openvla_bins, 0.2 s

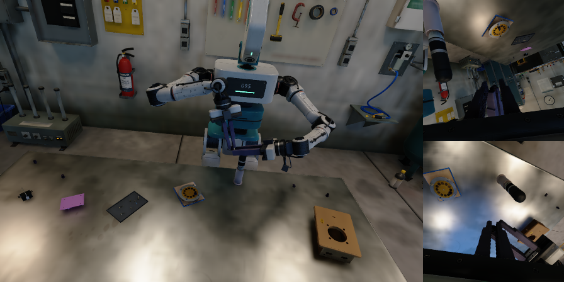R 86 18 1026, 21 94 26, 97 -23 7, 10. L 109 43 1019, -91 8 41, -37 33 -87, 28. Base. Camera 855, 9 -83 -56

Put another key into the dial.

128 128 128 128 128 128 0 138 126 123 128 128 128 56 128 128 128
